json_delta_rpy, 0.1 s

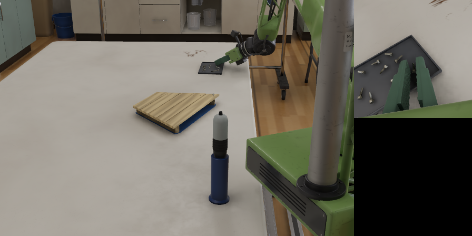R 1109 -124 772, 67 55 -50, 63 -78 0, 12. Base. Camera -717 714 1381, 86 -31 -39, -35 -94 -2

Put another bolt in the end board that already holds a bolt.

{"arm": {"position": {"x": 0.3, "y": 0.1, "z": -0.5}}}
